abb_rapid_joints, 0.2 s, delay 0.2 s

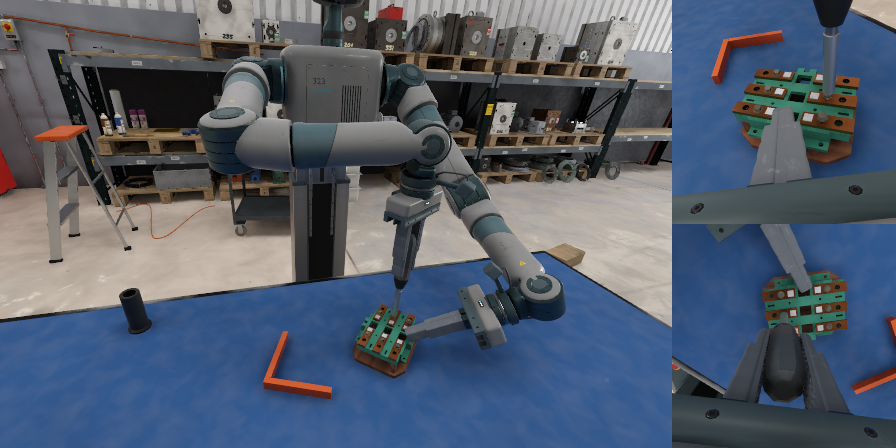R joints 78 11 -84 90 -102 94 47, 590 33 194, 0 -1 -100, 51 -86 1, 31. L joints 47 12 -34 42 -88 93 -101, 651 44 62, -30 -82 -49, -94 35 -2, 0. Torso joints 774. Base. Camera 1069 -253 551, -86 24 -44, 25 97 4
T_ROB_R: MoveAbsJ [77.6,10.6,-84.1,89.8,-102.2,94.2,47.2], vmax, fine, tool0;
T_ROB_R: g_MoveTo 30.8;
T_ROB_L: MoveAbsJ [47.3,11.8,-33.6,42.3,-88.4,93.0,-101.4], vmax, fine, tool0;
T_ROB_L: g_MoveTo 0.0;
Set_torso [773.7];
Set_base [0.0,0.0,0.0];

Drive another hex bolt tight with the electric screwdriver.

T_ROB_R: MoveAbsJ [76.9,11.2,-84.3,90.2,-103.0,93.1,47.2], vmax, fine, tool0;
T_ROB_R: g_MoveTo 21.0;
T_ROB_L: MoveAbsJ [47.3,11.6,-33.9,41.8,-88.8,92.9,-101.5], vmax, fine, tool0;
Set_torso [772.7];
Set_base [0.0,0.1,0.0];
